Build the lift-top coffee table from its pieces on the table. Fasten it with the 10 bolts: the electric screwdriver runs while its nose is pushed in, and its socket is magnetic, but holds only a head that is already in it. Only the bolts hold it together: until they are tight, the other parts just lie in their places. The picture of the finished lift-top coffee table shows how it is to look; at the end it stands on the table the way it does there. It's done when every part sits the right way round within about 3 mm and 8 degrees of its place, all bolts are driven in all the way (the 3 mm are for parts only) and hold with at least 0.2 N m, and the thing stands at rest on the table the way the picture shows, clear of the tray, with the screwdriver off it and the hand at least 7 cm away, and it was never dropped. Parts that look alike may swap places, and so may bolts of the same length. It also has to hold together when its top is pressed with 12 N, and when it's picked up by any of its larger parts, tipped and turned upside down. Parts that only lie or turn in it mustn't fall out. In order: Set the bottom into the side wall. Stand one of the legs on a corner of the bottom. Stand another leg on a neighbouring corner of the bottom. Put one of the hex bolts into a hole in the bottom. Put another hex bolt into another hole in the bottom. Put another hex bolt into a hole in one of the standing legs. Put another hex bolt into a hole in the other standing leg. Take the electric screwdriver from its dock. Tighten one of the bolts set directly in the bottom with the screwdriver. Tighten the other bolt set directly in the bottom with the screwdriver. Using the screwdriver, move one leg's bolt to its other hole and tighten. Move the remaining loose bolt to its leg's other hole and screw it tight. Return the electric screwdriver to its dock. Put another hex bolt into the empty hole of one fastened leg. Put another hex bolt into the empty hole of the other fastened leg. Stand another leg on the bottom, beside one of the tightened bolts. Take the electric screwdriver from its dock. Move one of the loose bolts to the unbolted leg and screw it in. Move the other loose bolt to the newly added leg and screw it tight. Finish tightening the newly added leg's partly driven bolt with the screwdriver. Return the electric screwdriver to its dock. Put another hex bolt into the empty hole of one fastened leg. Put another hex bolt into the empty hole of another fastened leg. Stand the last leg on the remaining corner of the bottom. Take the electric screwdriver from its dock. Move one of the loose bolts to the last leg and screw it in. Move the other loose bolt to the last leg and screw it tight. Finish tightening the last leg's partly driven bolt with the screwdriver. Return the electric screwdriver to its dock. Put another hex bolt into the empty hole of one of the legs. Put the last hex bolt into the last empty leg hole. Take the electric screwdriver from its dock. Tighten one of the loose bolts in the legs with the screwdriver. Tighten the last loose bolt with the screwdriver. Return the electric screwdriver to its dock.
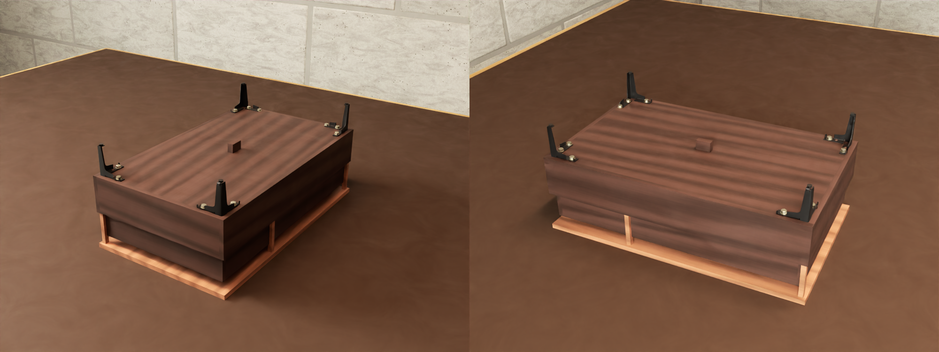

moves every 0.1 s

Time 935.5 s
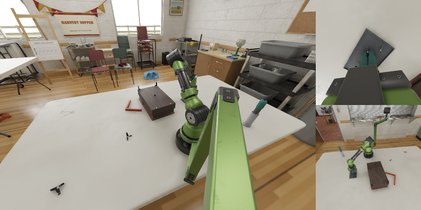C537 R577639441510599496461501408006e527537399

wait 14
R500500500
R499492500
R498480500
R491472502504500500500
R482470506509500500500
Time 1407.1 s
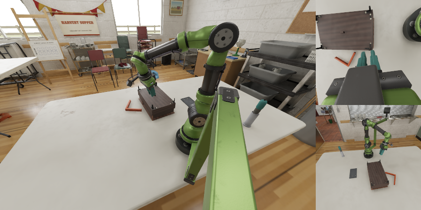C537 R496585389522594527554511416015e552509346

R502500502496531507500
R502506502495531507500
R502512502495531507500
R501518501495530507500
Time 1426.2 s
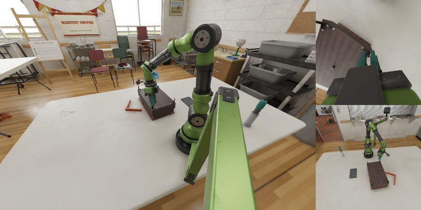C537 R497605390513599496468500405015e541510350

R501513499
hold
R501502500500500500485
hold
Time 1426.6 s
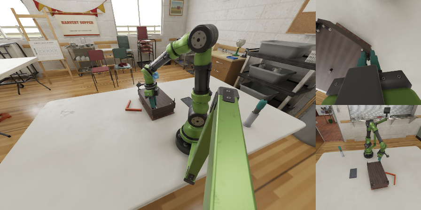C537 R498609390513599496468500405015e540510350

R500500500
hold
hold
hold
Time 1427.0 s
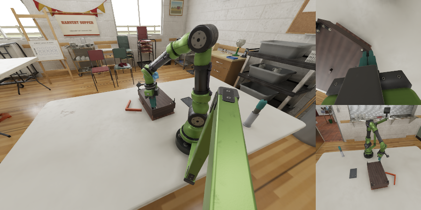C537 R497609390513599496468500405006e540510350

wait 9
R500499500
R500497500501500500500
R500496501502500501500
R501497500
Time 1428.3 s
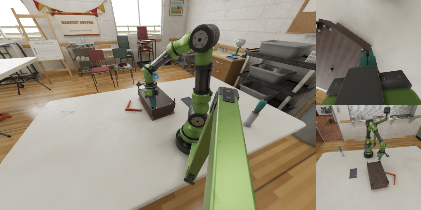C537 R497608390513599496468501405006e541510350

R501498500
hold
hold
hold
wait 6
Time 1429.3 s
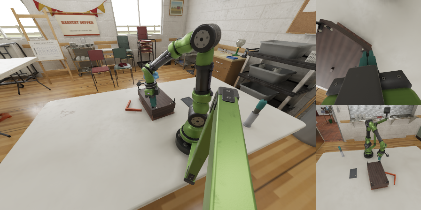C537 R498607390512599497468501405006e542510350

hold
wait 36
R500500500499500500500
R500501499496500502500
R500502499494500503500
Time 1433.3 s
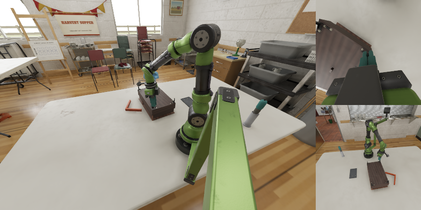C537 R498607390511599495468498405006e541510350

R500501499494501503500
R500501500496501502500
hold
R500500500
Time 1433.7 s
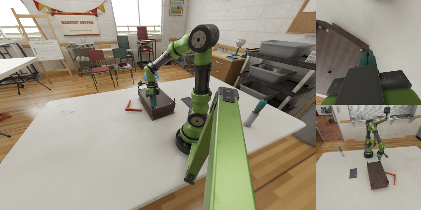C537 R498608390508599488467492406006e540510351

hold
hold
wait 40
R500501500
R500502500
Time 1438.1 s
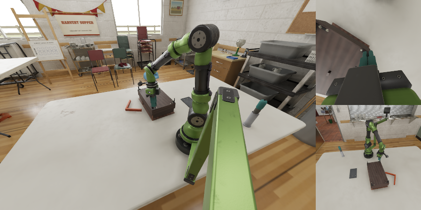C537 R498608390508599489467492406006e540510351

R500502500
R500502500
hold
hold
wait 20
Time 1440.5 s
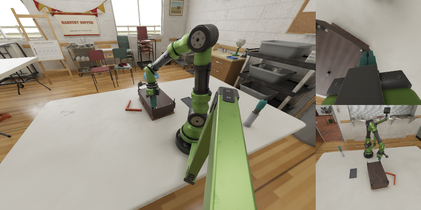C537 R498609390508599489467492406006e540510351

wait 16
R500500500500500500515
R500500500500500500507
hold
hold
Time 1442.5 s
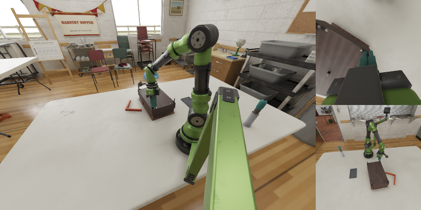C537 R498609390508599489467492406009e540510351

hold
hold
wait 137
R500497500
R500488500
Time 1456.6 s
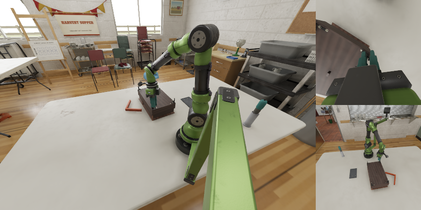C537 R498608390508599489467492406013e540510351

R502478502501499500504
R510472504502497501500
R521471508504494501511
R533472513507491502500
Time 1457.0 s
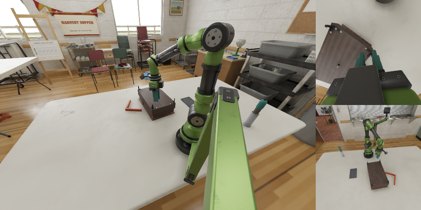C537 R504596392507600494473496404024e550509347

R540474516508489502500
R544478517509488501500e539505479
R546480516509488500510
R548482513508489499500
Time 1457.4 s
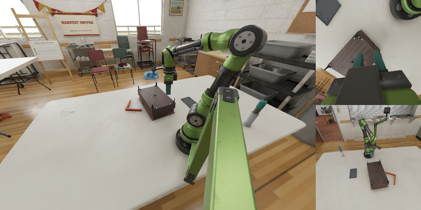C537 R523586399504600508491509401034e568511338

R549483511508490498510
R550485509508490497500
R550486508507491496500
R551489506506491495500e525517478
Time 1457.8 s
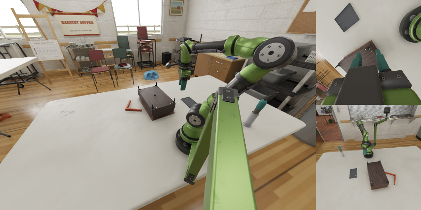C537 R545580403506598520505520402044e582517328

R552492505506492495512
R553493504505493494500
R553493502504493493500
R553494500503493493500e510516478
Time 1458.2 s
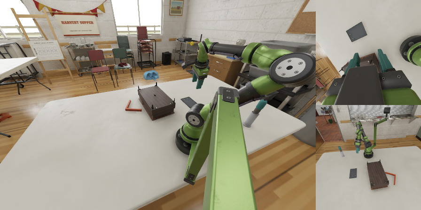C537 R567577404511595528518525405056e589525317

R554495498503493494511
R554496496502494493500
R554498494501495493500e502512481
R554499492500495493500
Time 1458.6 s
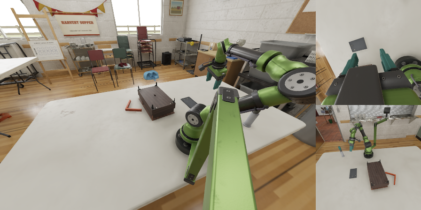C537 R588575402516594531528526408067e592531308

R554500490500495493503
R553502488499495493500e500510486
R552503486498495493500
R550505484497495493500
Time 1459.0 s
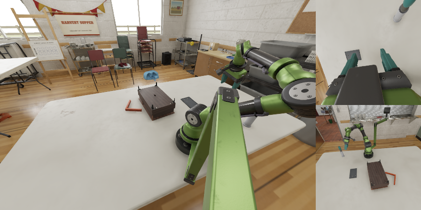C537 R613576396523592531538521410070e592536302

R549506483497495494500e500506492
R548507481496495494500
R547508479495496494500e501505495
R547511477494496495500
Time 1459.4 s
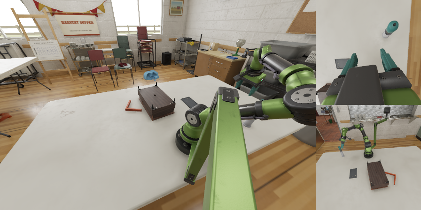C537 R633580387528592527546512412070e592538299

R546514475494495496500
R543515476494495496500e505507497
R538514478495496497500
R529511483496497497500
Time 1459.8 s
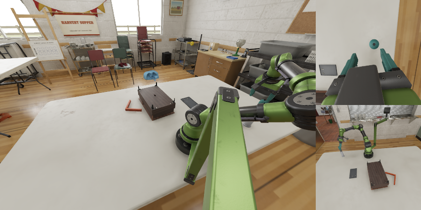C537 R649585378530593523552504415070e594541298

R520508488497498498500
R510504494498499499500
hold
hold
R500500500
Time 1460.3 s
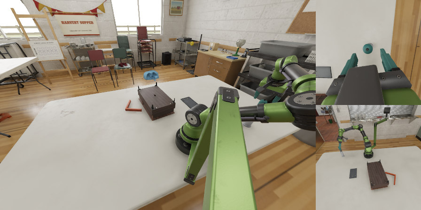C537 R655587375531593520554500416070e595542298

hold
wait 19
R502505501
R505513503
R506520505
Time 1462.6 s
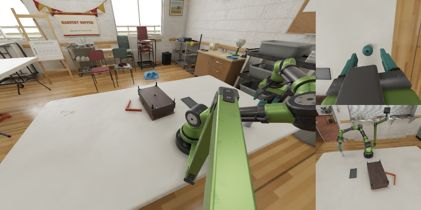C537 R656590375531593520554500416070e596543299

R507523506
R508523506
R508523505
R506521504
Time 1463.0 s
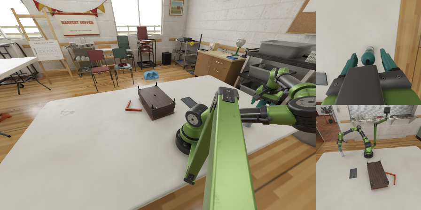C537 R659601378531593520554500416070e600546300

R505517503
R504510502
R502503501500500500460
R500500500500500500460
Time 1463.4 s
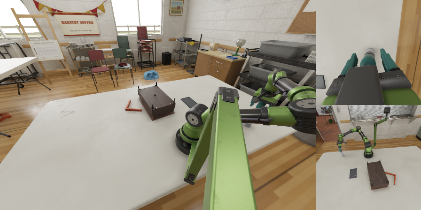C537 R661605379531593520554500416070e603548301

R500500500500500500460
hold
R500500500500500500460
R500500500500500500460
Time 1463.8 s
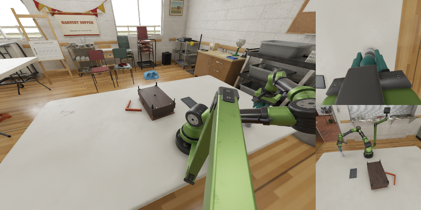C537 R661605379531593520554500416039e603548301

R500500500500500500490
R500500500500500500490
R500500500500500500490
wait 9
Re478458520
hold
hold
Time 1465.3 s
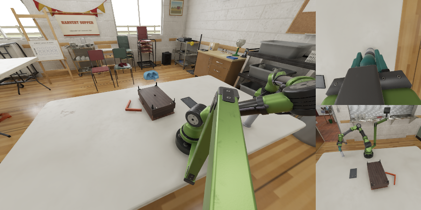C537 R661605379531593521554500416039e597537306

hold
hold
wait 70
R500492500
R500481500
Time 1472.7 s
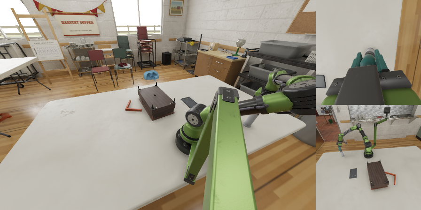C537 R661603379531593520554500416039e597537306

R500472500
R500468500
R500467500
R500467499
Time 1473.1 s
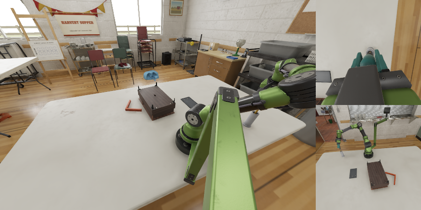C537 R661589379531593520554500416039e593533308

R500466499
R499465500e493493504
R493470505501501498500
R485477512502502494500
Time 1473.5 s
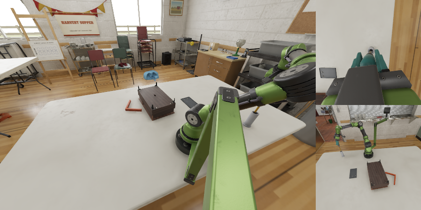C537 R659577379532592521553500415039e590529309

R478482522503504490500
R473485531504505488500
R470488537505505487500e480485510
R467491538505505487500
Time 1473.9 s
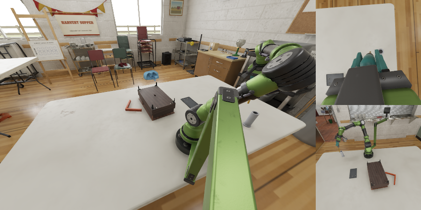C537 R647570394551583523546496411039e581522312

R465492538505504487500e482486515
R464492537505503488500
R464493537506501490500
R464494536505500491500
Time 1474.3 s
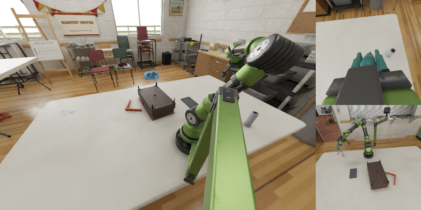C537 R633568408564572526542495410039e573516320

R463494534505499492500
R461494533504499493500
R459495532503498494500
R457497533503497495500
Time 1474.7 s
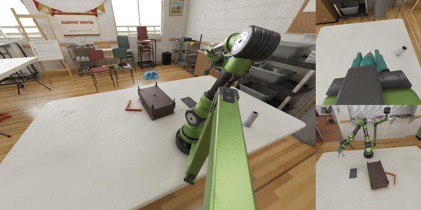C537 R614565424572562532544495410039e566512330

R457498532503497496500
R456498531502497497500
R455498529501496498500
R454499528501495499500
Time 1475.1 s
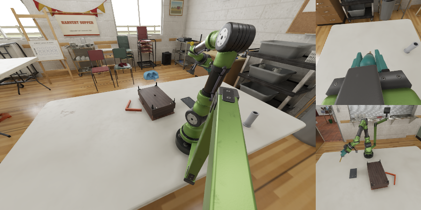C537 R597565436573558536547495412039e559509341

R453500527500495501500
R454501526500496502500
R454501525499496503500
R452501525498496504500
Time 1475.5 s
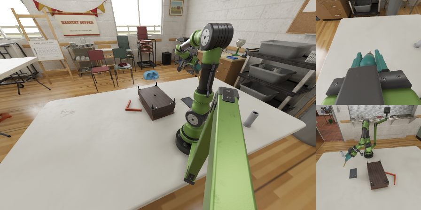C537 R575565449568561541554496416039e550509351

R450501523498496505500
R450501522497497506500
R451503520496497508500
R450505519496497509500
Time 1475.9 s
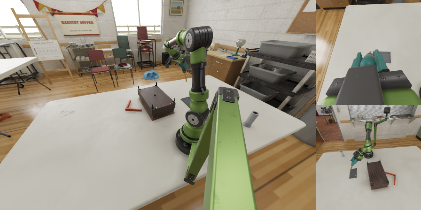C537 R553567458559570540557498418039e539511361

R450506517495499509500
R449508515494500510500
R449509514494500511500
R449509514494501512500
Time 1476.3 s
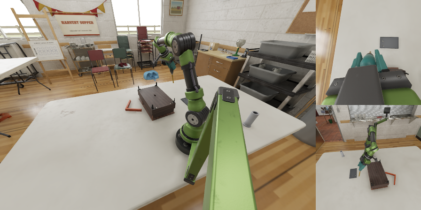C537 R534570464549580534558499418039e529517371

R450508512493502512500
R452508510492502512500
R459507508493502510500
R467505506495502508500
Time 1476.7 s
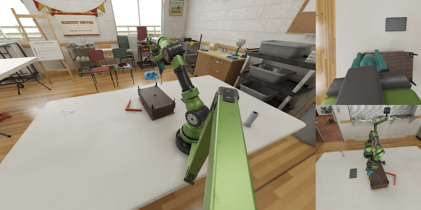C537 R512574469534591522555499416039e521526384

R479503504497501506500
hold
hold
hold
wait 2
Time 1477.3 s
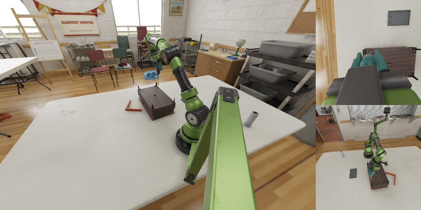C537 R508575470531593520554500416039e520530387

R500499500
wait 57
R500499500500503500500
R500500501500507500500
R499501502500509500500
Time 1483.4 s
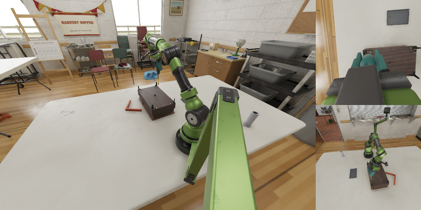C537 R508574470532593519552500414039e519531388

R499502502500510500500
R499502502500511500500
R499501502500511500500
R499501502500510500500
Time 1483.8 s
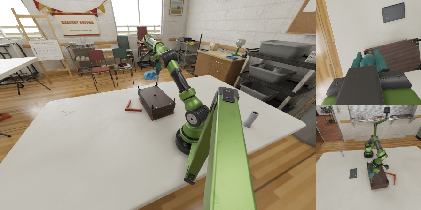C537 R507576471534593513536500407039e517536393

R499502502500510500500
R499502502500511500500
R499502502500511500500
R498503502500509500500
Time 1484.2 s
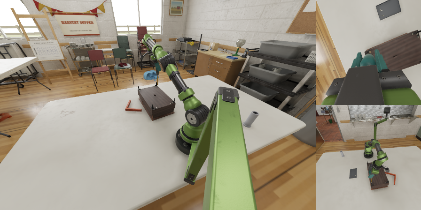C537 R507577472536593508521500402039e516543398

R499506501500506500500
R500506500500503500500
hold
hold
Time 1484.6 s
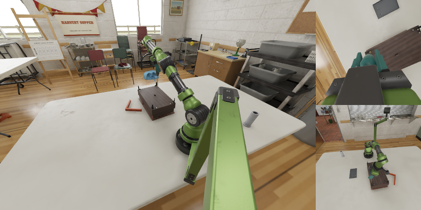C537 R507579472536593506515500401039e516546400

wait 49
R500500500
R500501500
R500501500
R500502499
